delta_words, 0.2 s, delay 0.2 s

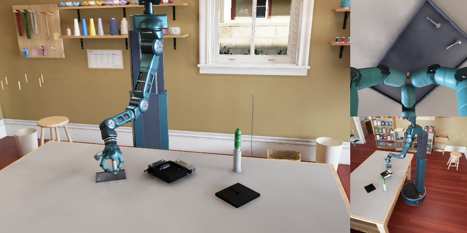R -330 771 1492, -1 100 -1, -34 1 94, 10, tips 0 -14 135, 12 7 135, -11 6 135. Base. Camera 1548, -1 30 95, 100 3 0

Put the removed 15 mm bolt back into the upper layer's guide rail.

R down 4 open 1t500500502i500501502m499501502 B500500500
